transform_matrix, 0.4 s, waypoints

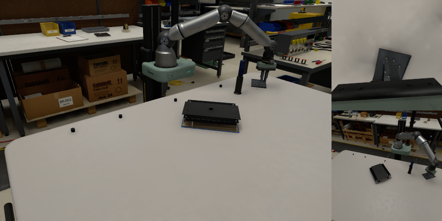R 480 482 47, 0 0 -100, -59 -80 0, 12. Base. Camera 1297 -916 576, -72 52 -46, 59 81 1
matrix: 0.804 -0.594 -0.003 0.480 -0.594 -0.804 -0.002 0.482 -0.001 0.003 -1.000 0.047; gripper: 0.012
base: 0.000 0.000 0.000

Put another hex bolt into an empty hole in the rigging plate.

matrix: 0.812 -0.584 -0.002 0.484 -0.584 -0.812 -0.002 0.480 -0.001 0.003 -1.000 0.020
